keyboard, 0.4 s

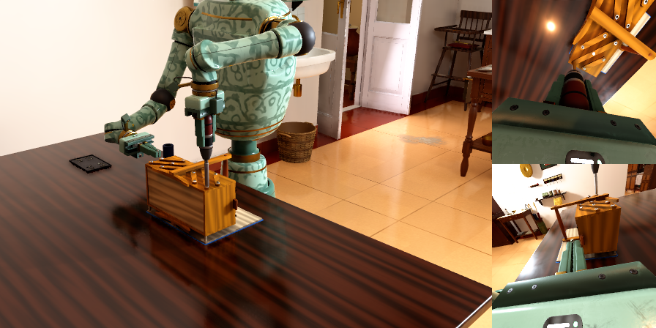R -284 622 1713, 75 12 -65, -65 0 -76, 2. L -99 462 1381, 1 100 0, 51 0 86, 35. Base. Camera 757, 0 36 93, 100 -1 0

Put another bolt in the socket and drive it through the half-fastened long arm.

R> x2 L> a4 r22 w7 x10
